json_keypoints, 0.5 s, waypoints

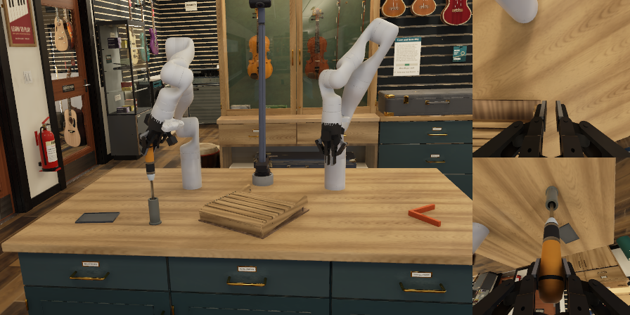R 505 -364 291, -28 -47 -84, 87 -50 -1, 31. L 296 294 195, 0 -1 -100, 50 87 -1, 14. Camera 2002 176 633, -96 -14 -24, -14 99 -4
{"right": {"points": [538.2, -307.5, 391.8, 482.6, -351.1, 291.5, 526.9, -376.7, 291.1]}, "left": {"points": [296.6, 295.3, 314.8, 304.7, 308.8, 194.6, 287.7, 279.3, 195.0]}}

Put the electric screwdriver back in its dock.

{"right": {"points": [537.6, -307.0, 334.3, 486.3, -353.1, 233.9, 522.3, -373.8, 233.6]}, "left": {"points": [296.8, 295.3, 315.1, 304.9, 308.8, 194.9, 287.9, 279.3, 195.2]}}
